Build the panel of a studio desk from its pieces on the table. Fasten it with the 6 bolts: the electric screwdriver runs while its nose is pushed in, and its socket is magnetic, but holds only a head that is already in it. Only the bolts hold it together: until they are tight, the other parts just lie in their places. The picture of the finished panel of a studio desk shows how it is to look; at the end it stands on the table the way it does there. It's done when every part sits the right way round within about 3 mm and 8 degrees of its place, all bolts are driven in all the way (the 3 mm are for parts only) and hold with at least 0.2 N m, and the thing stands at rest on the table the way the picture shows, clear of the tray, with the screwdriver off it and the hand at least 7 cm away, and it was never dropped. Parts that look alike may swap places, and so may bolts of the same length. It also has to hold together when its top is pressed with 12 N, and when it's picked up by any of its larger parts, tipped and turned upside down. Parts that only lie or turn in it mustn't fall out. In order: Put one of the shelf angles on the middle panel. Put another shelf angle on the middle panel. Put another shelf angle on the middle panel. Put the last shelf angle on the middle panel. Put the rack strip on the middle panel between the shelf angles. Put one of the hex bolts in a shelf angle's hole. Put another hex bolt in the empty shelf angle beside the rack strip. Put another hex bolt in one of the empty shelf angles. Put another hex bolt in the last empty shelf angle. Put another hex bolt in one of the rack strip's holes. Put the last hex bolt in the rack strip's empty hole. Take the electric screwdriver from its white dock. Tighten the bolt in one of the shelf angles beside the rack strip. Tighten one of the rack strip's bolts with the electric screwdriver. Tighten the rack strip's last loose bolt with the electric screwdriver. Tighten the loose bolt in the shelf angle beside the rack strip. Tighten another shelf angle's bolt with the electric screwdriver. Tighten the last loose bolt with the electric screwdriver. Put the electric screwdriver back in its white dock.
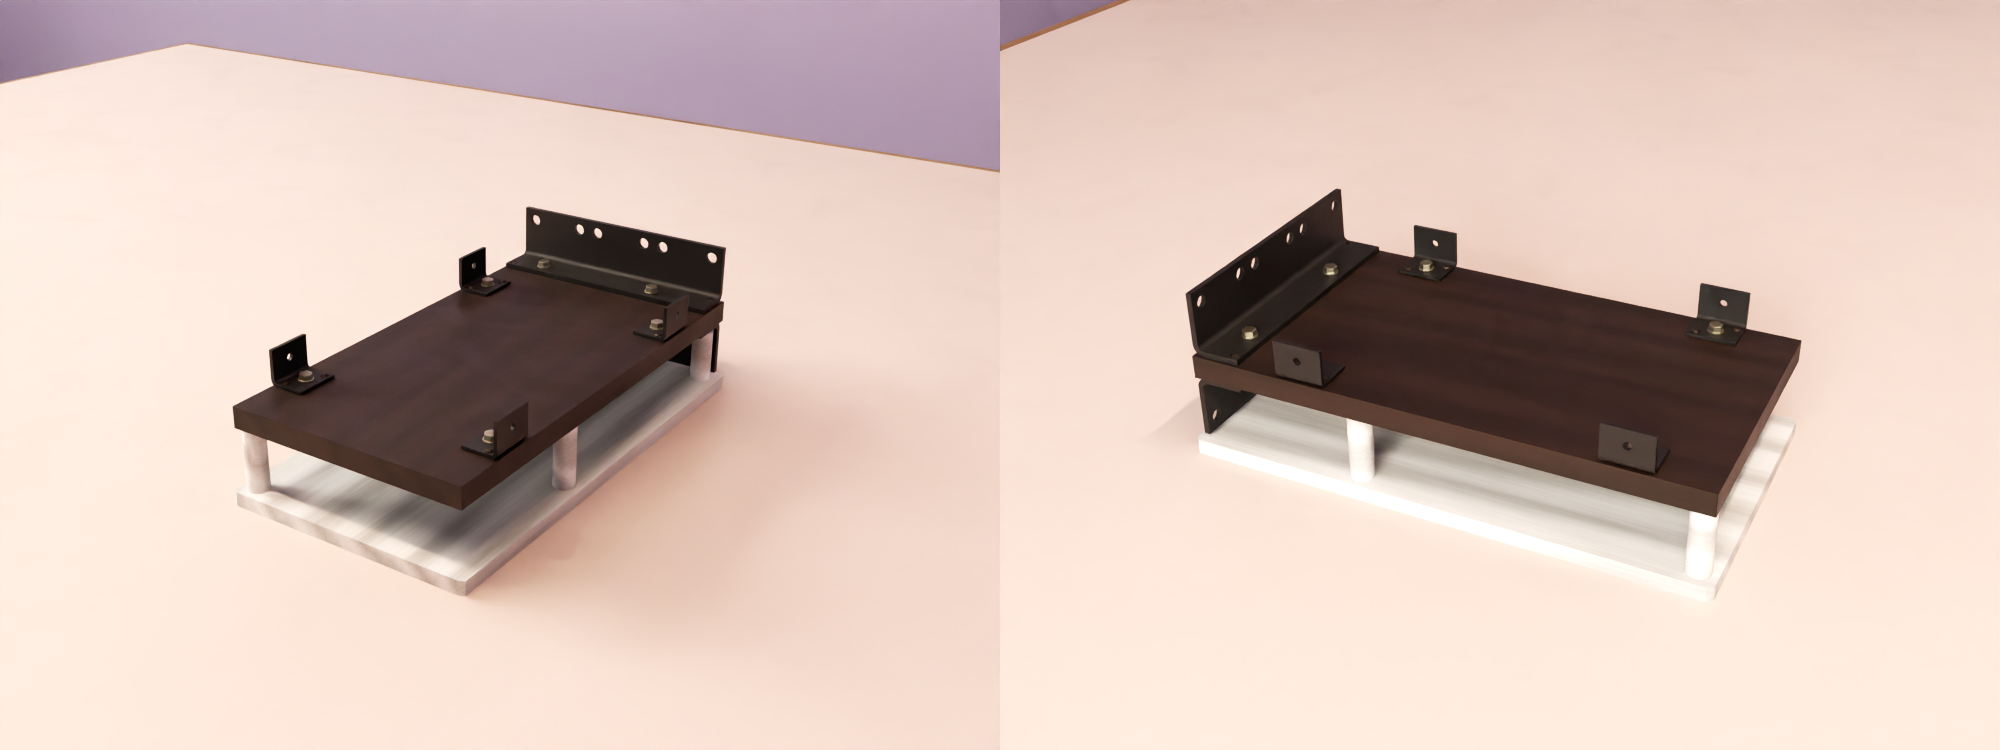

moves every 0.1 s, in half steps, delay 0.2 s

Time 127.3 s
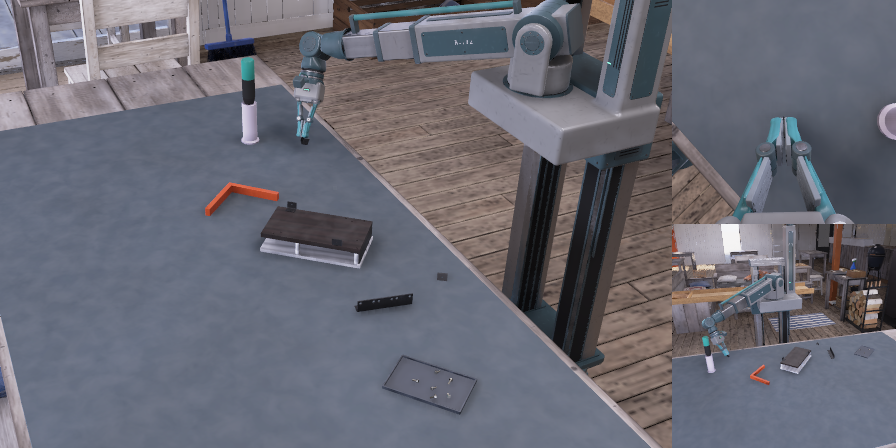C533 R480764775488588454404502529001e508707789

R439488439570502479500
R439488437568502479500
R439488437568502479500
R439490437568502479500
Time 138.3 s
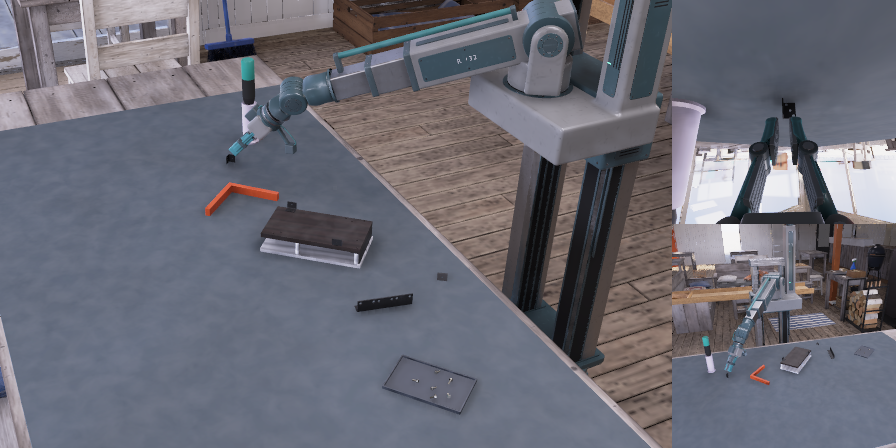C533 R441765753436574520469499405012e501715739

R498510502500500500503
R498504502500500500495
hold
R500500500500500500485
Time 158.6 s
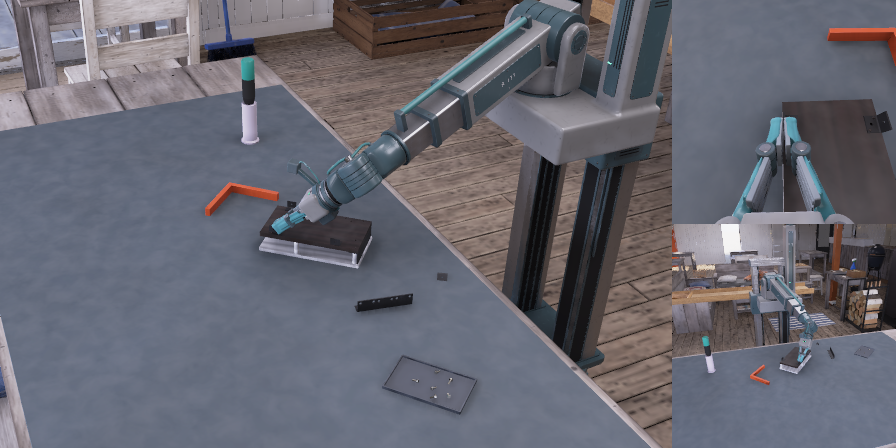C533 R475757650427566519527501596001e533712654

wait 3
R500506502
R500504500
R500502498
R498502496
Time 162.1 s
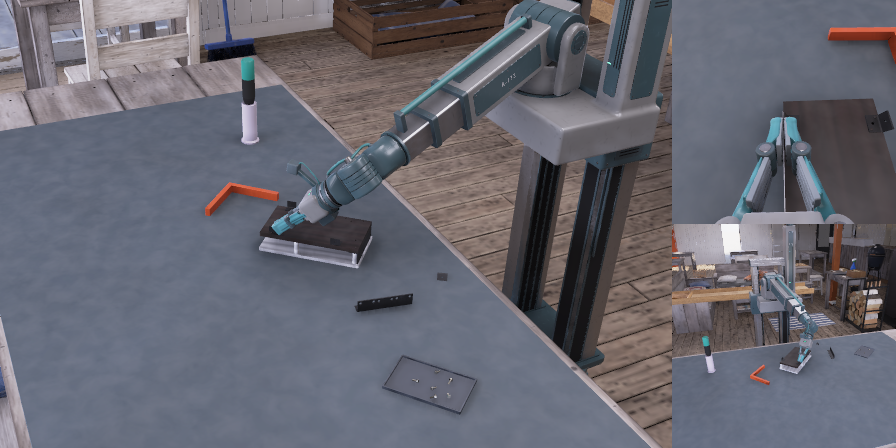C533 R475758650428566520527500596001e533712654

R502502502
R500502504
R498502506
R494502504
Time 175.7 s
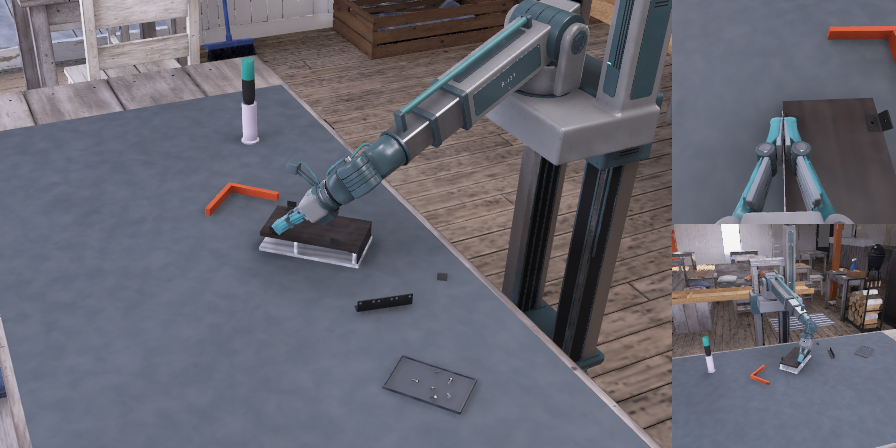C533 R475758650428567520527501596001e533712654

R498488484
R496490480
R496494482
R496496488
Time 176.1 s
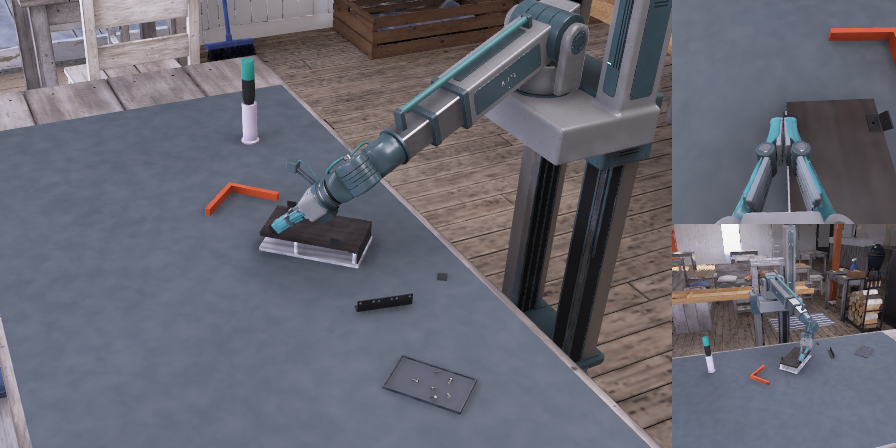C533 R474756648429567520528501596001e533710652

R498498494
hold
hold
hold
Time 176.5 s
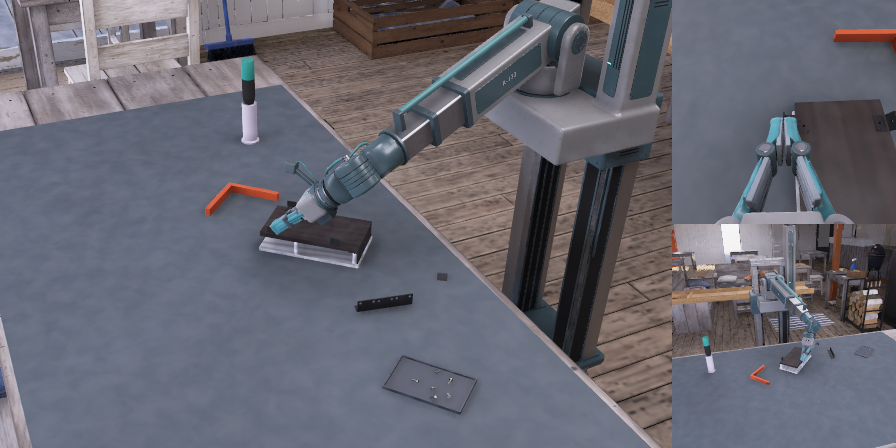C533 R474755646428567520528501596001e532710650

hold
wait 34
R502500504
R502502508
R504504516
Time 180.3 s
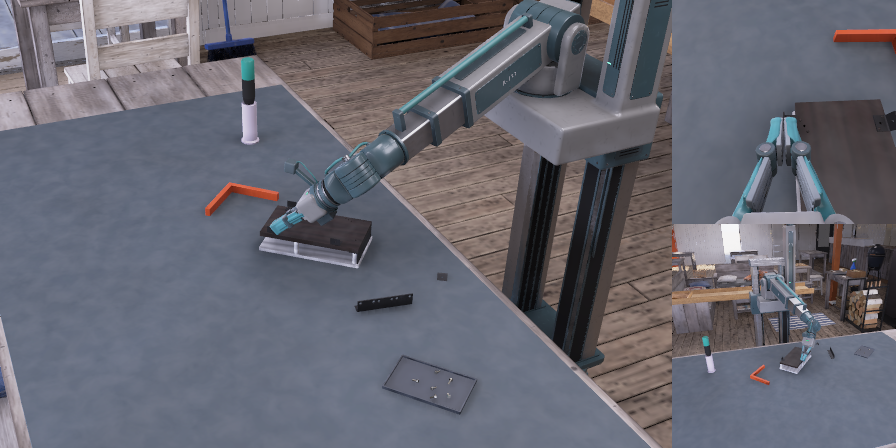C533 R474755646428567520527501596001e532710650

R504504522
R504506522
R504510520
R502512512
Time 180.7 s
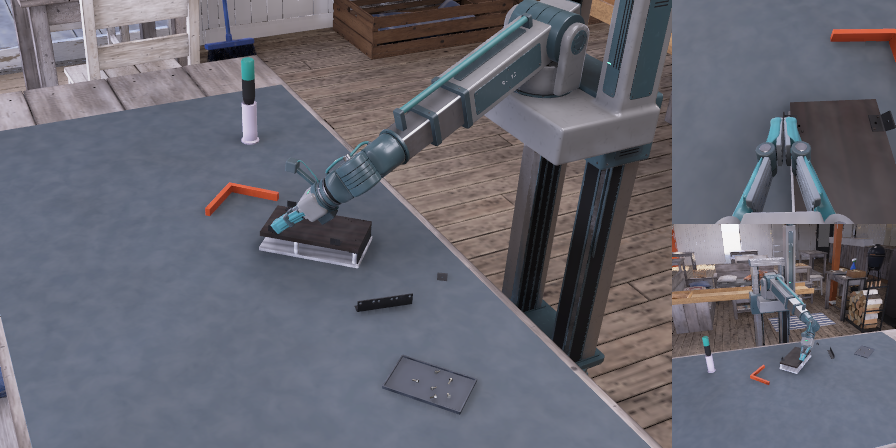C533 R474756648428567520528501596001e533710652

R502510506
R500508502
hold
hold
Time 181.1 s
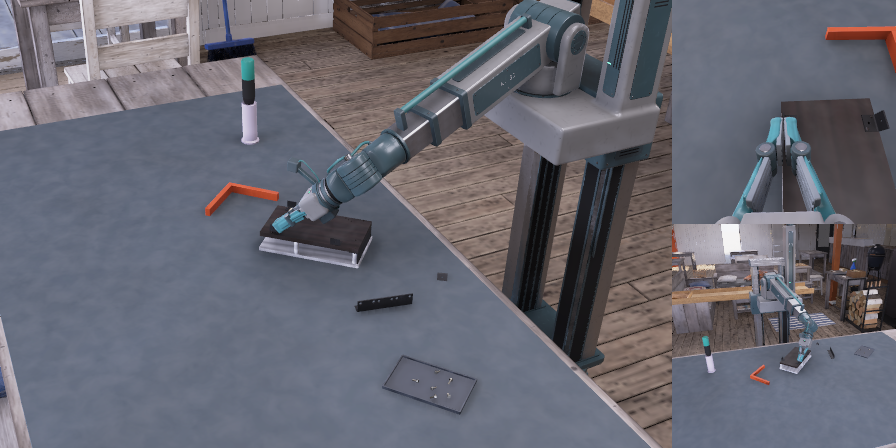C533 R475757650428567520527501596001e533711654

hold
R500504500
hold
hold
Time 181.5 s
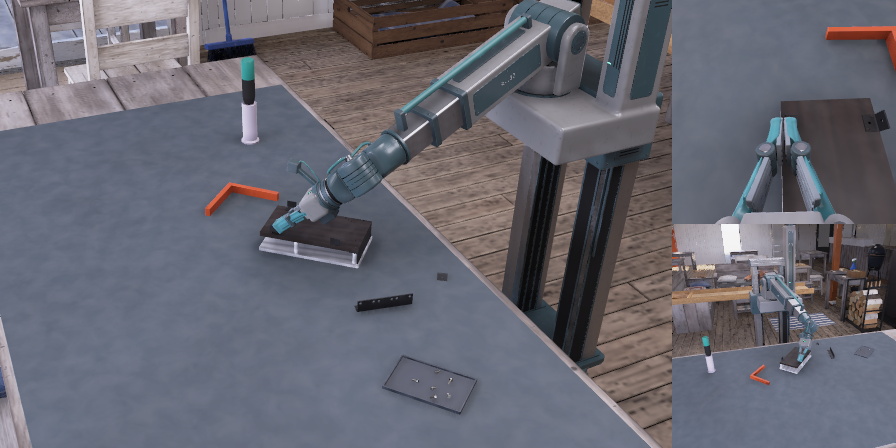C533 R475757650428567520527501596001e533711654

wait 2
R500502498
R500500496
R498500494
R498500492
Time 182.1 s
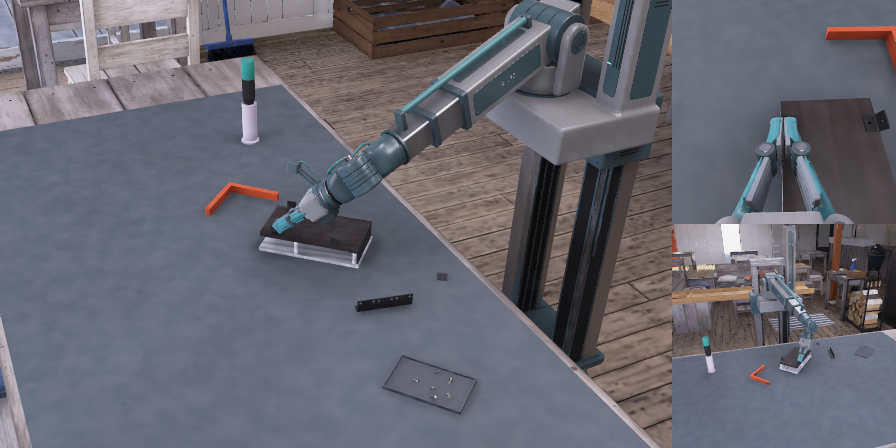C533 R475757650428567520527501596001e533712654

R500500496
R502500500
R502500504
R500500506
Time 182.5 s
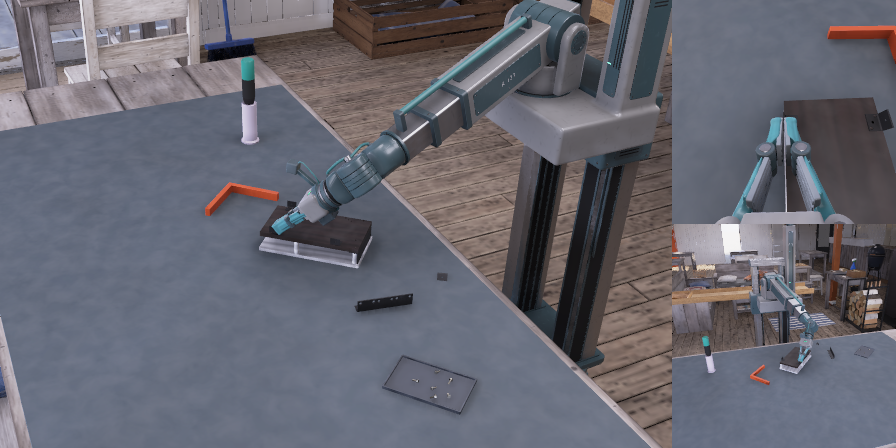C533 R475757649428567520528501596001e533711653

R498500502
R496500500
R498500496
hold
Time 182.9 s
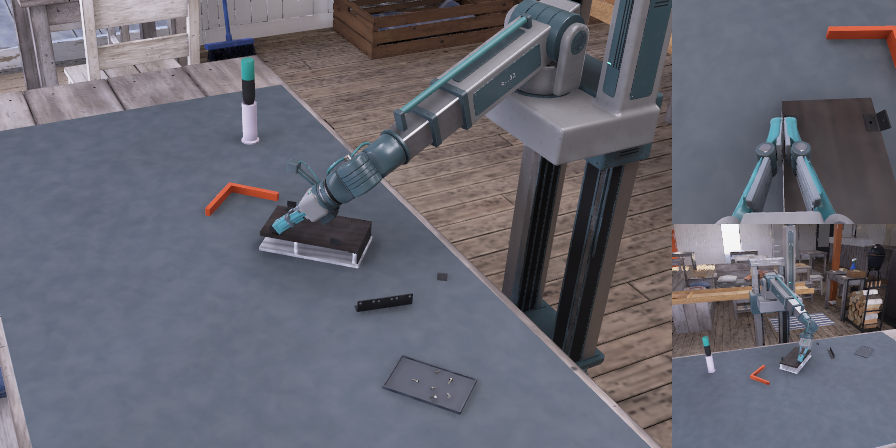C533 R475757650428567520527501596001e533711654

R502504498
R502506500
hold
hold
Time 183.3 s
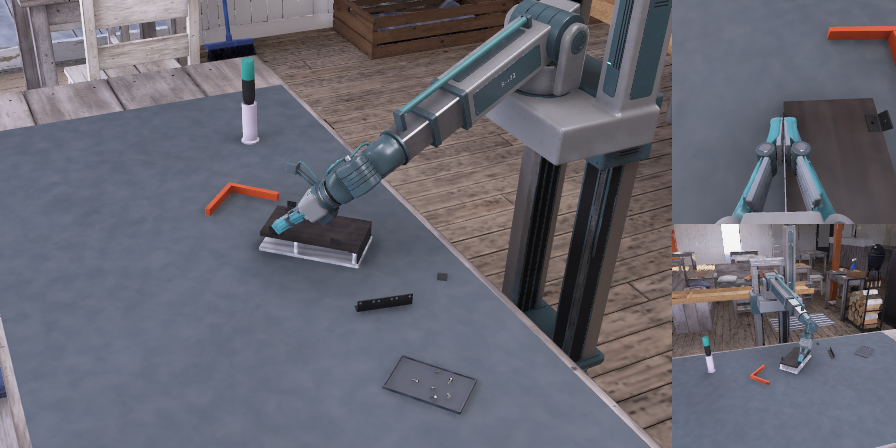C533 R475757650428567520527501596001e533711653

hold
hold
hold
hold
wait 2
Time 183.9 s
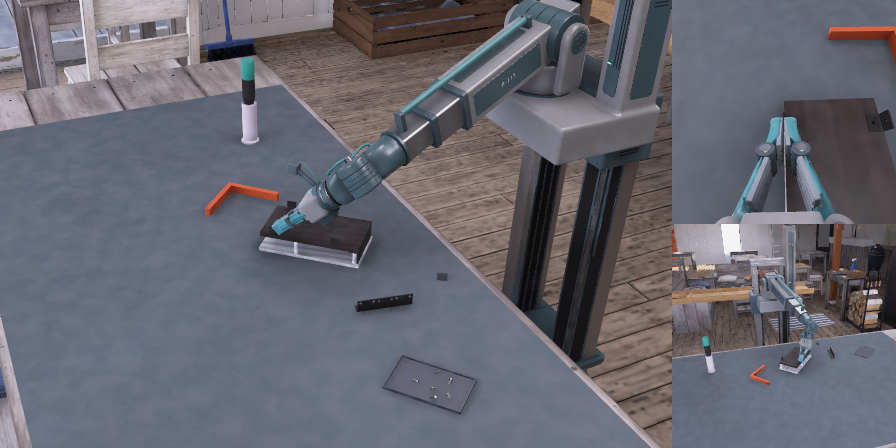C533 R475758649428566520527501596001e533712653

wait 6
R500500502
hold
R502500506
hold
R500500504
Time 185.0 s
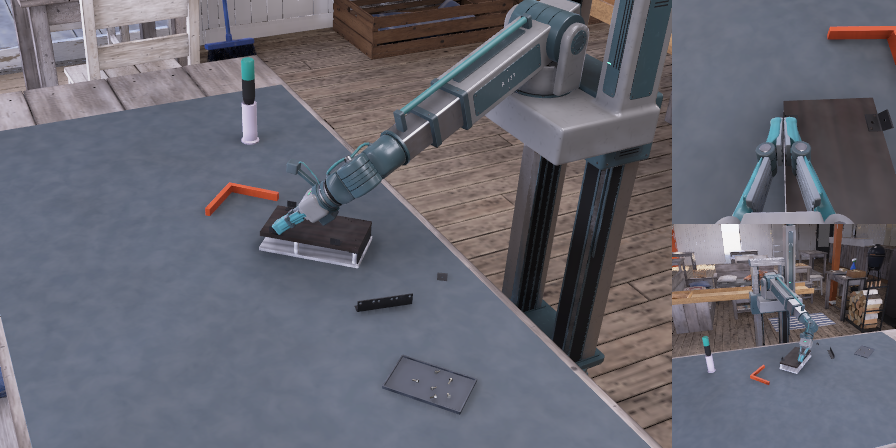C533 R475757650428567520527501596001e533712653

hold
R496500498
R498502496
R502502496
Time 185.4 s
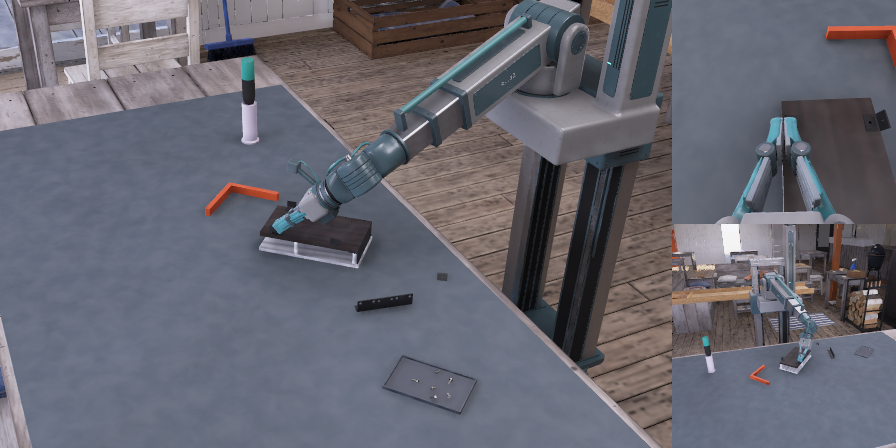C533 R475757650428567520528501596001e533711654

R506502498
R504500502
R502502504
R498504502
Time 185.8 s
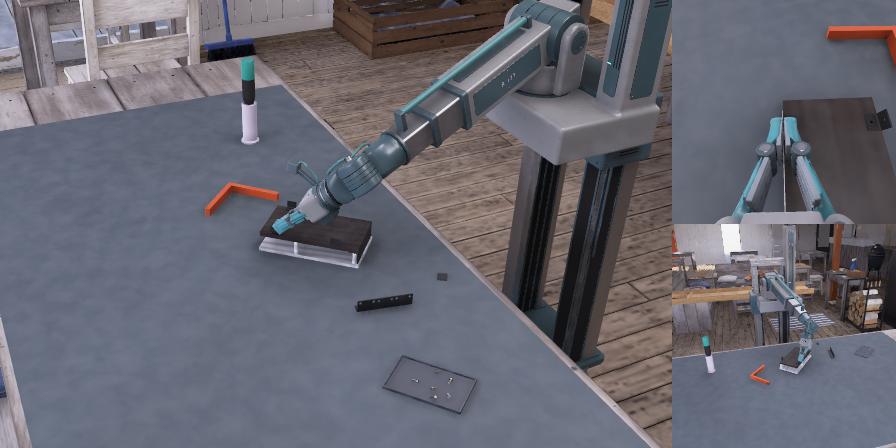C533 R475757650428567520527500596001e533711653

R496506500
hold
hold
hold
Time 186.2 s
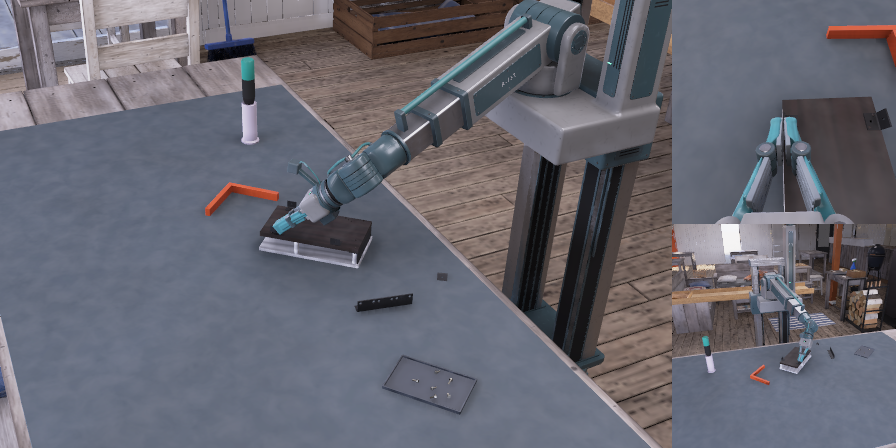C533 R475758650428567520527501596001e533712654

hold
hold
hold
hold
hold
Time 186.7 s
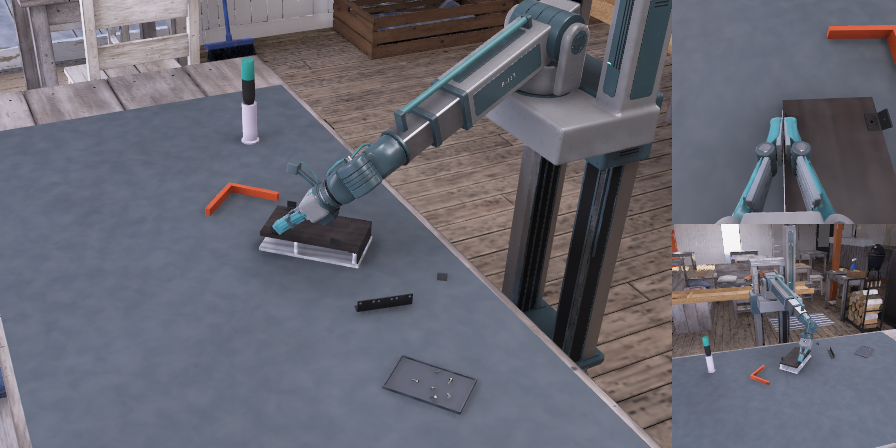C533 R475758650428567520527501596001e533712654

hold
hold
hold
hold
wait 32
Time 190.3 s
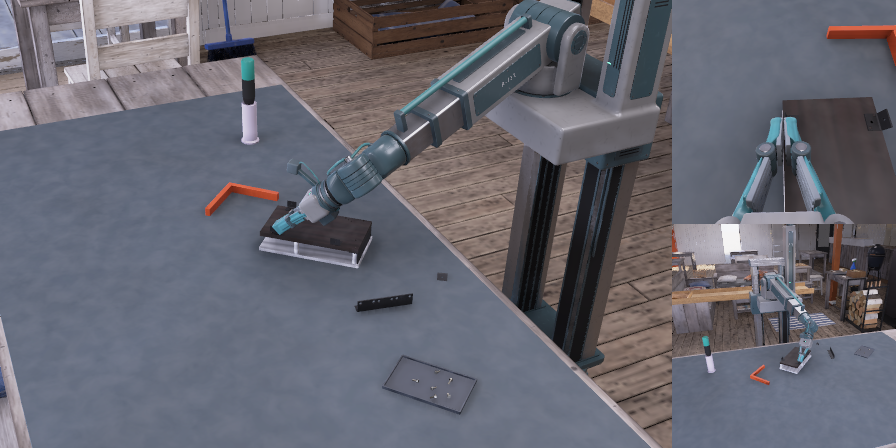C533 R475758650428567520527500596001e533712654

hold
R500502500
R500500500
R502498504
R502494510
R504494518
R506494524
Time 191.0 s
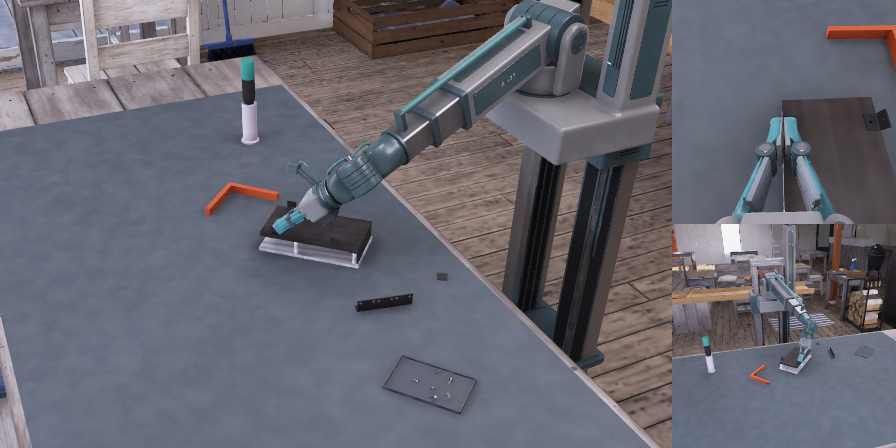C533 R475757650428567520528501596001e533711654

R508498528
R506504526
R504508520
R502508510
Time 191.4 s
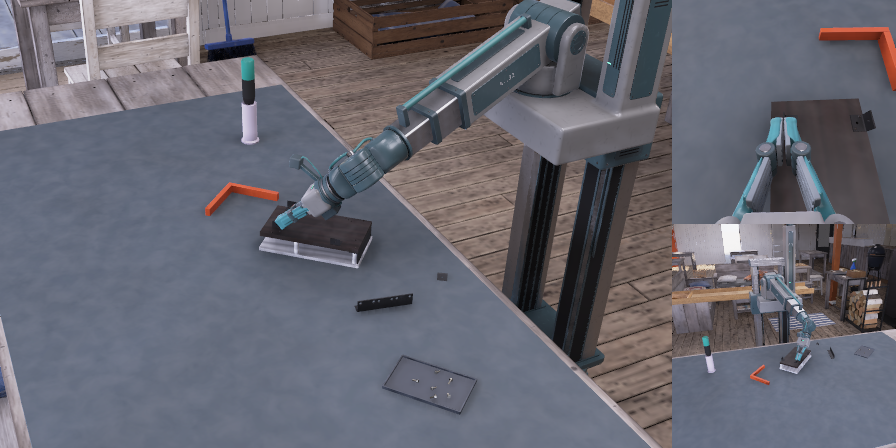C533 R476757654428567520527501596001e534711657

hold
R500504500
hold
hold
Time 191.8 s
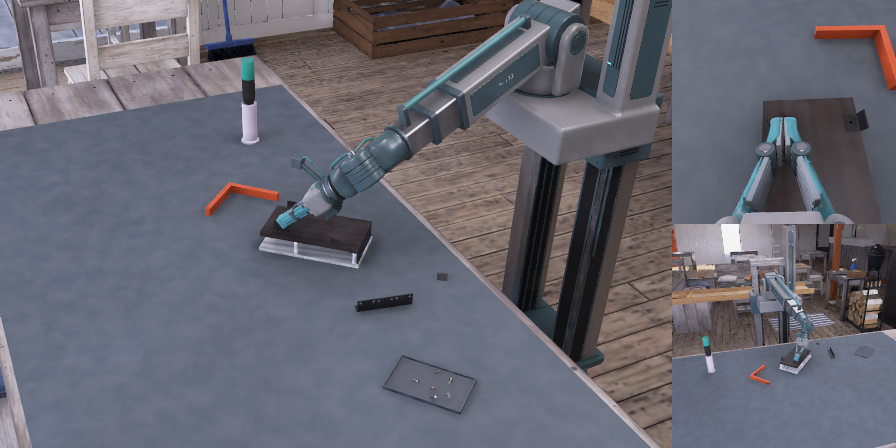C533 R477758656428567520528501596001e535711659

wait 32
R500500500500500500514
hold
hold
hold
R500500500500500500506
hold
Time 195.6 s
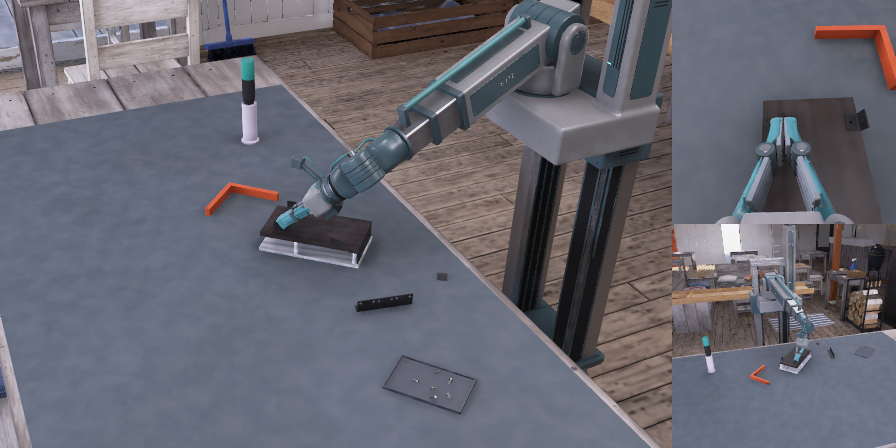C533 R477758656428567520528501596001e535712659

hold
R500500500500500500495
hold
hold
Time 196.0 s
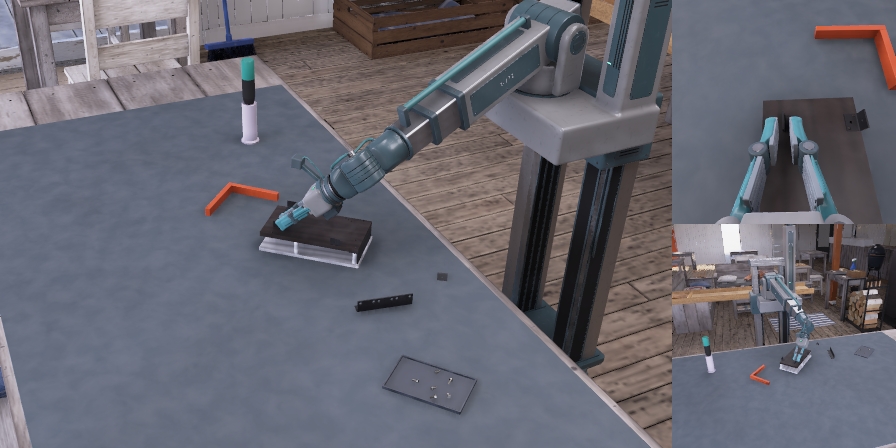C533 R477758656428567520528501596009e535712659

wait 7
R498502502
hold
R498502502
hold
R498502502
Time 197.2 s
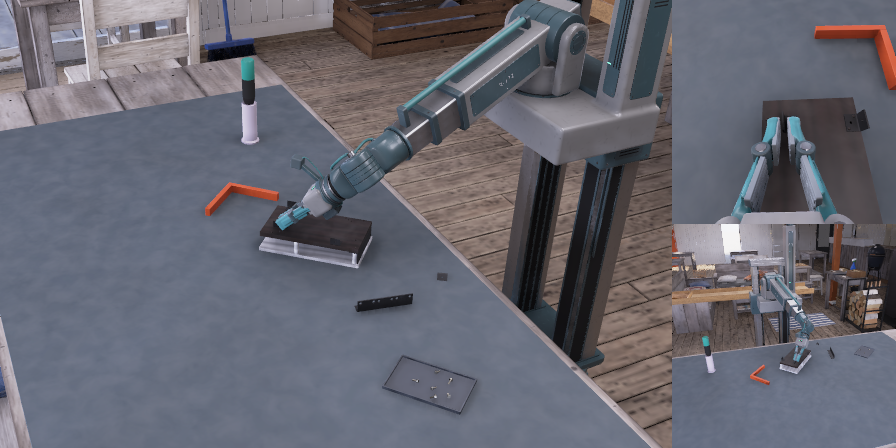C533 R476758656428567520528501596008e535712659

hold
R498500500500500502492
hold
hold
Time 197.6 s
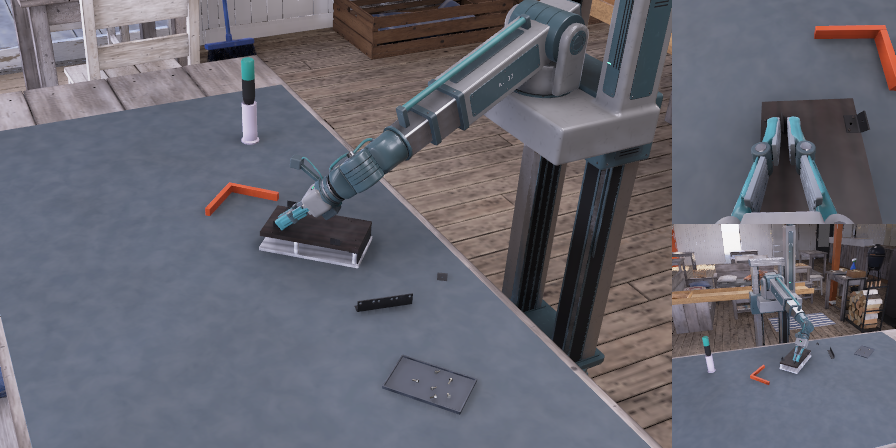C533 R476758657428567520528501596008e535712660

hold
hold
hold
hold
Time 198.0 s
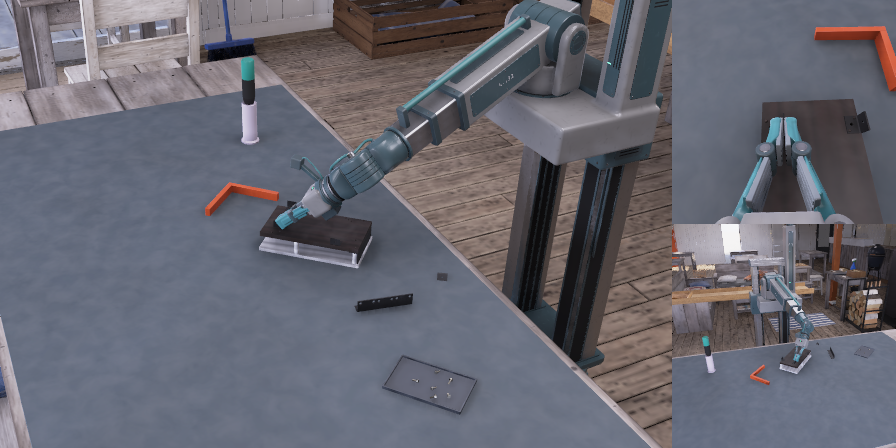C533 R476758656428566520528501596001e535712660

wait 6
R500496500
R500492498
R498488494
R496488488
R496488480
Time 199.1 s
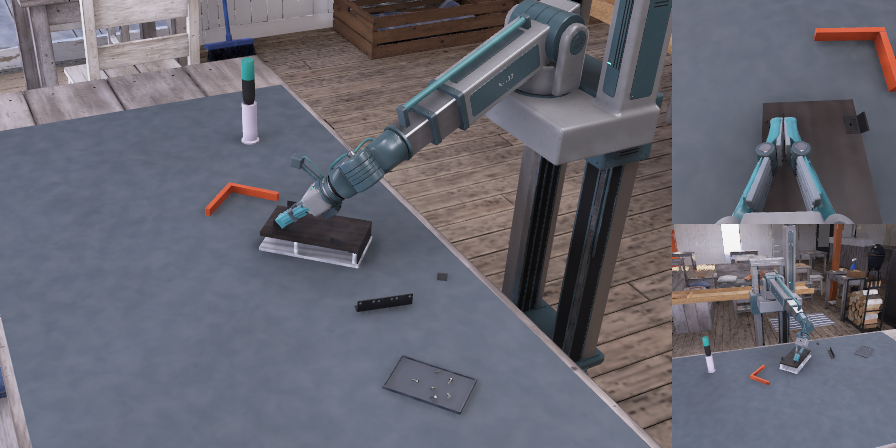C533 R476758656428566520528501596001e535712659

R493490470
R491494462
R489496462
R489498466
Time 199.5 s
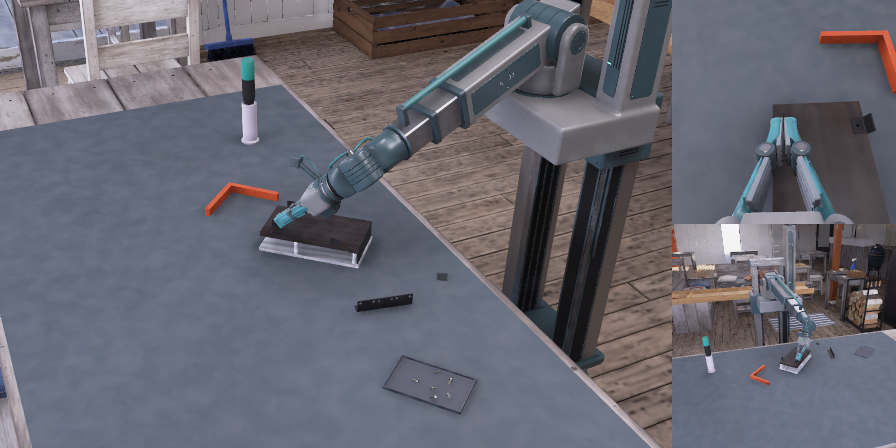C533 R475756652428566520528501596001e534710657

R492498474
R494500480
hold
hold
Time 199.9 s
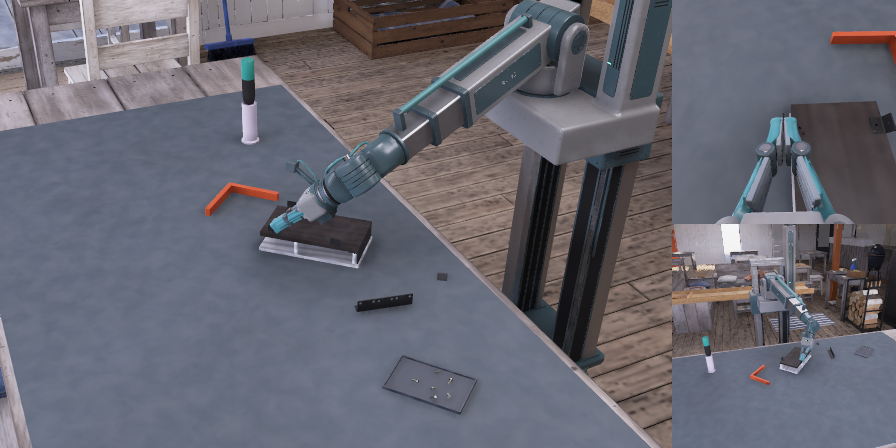C533 R474755647428566520528501596001e532710651

R498500500
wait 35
R502500502
R502502506
R504504512
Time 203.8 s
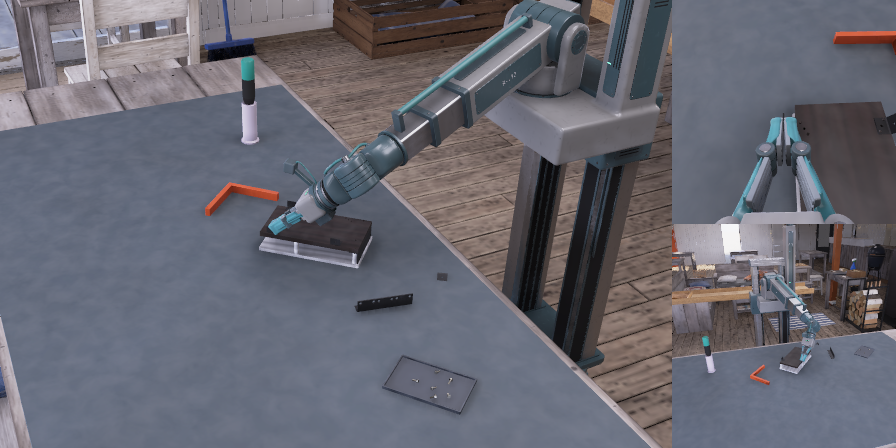C533 R473755646428566520528501596001e532710650

R506506520
R508508522
R506510520
R504510514
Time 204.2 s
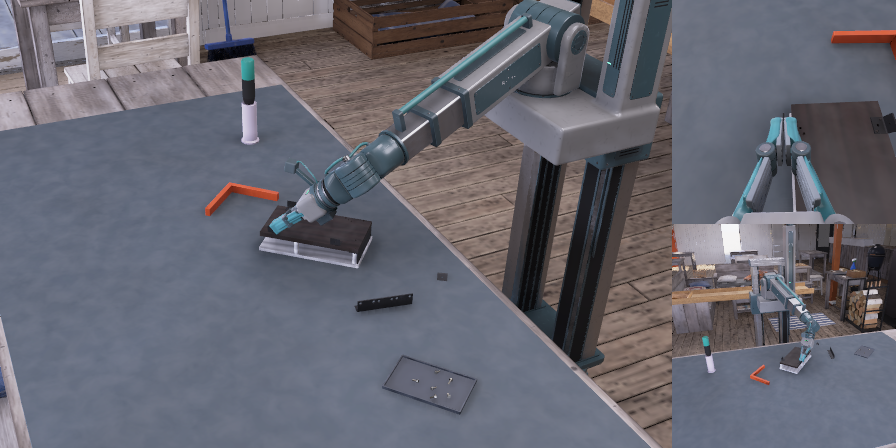C533 R474756648428566520528501596001e532710652

R502510508
R500508502
R500506500
hold
